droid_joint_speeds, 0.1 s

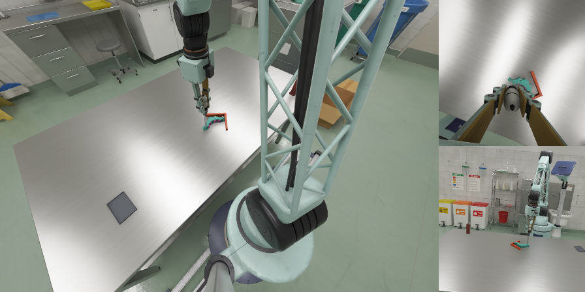R joints 4 18 128 -2 35 146, 570 -45 178, 0 -2 -100, 53 -85 2, 34. Torso joints 8. Base. Head -30 56. Camera 41 174 666, 48 -28 -83, -50 -86 0

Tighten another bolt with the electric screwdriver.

[-0.01, 0.11, -0.18, 0.01, 0.10, 0.57, 1.00, 0.000, 0.000, 0.000, 0.00, 0.00, 0.00]
